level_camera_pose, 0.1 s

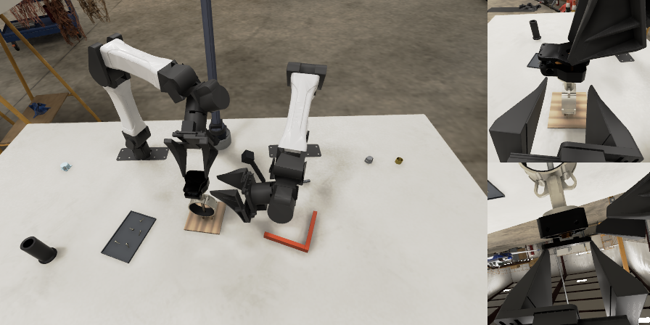R -145 511 418, -9 51 -86, 99 -5 -13, 58. L -87 536 400, -95 30 13, 19 19 96, 58. Camera 717, -3 75 66, 100 3 0
R464628355491551414599495487058 L478634350405530513519519596058

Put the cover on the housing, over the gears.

R464628354491551414599495487053
